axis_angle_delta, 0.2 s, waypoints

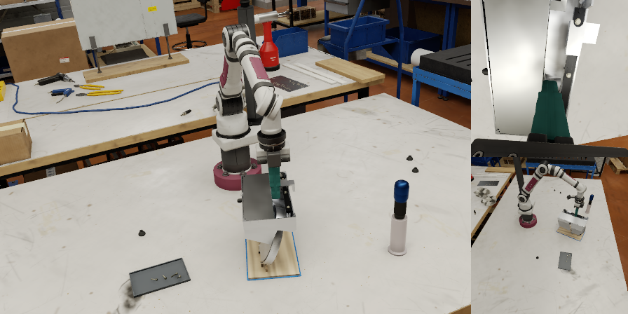R 436 -52 185, 0 0 -100, 36 93 0, 0. Camera 1382 -471 818, -85 29 -45, 37 92 -10

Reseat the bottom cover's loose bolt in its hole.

position: 0.0 0.0 0.0
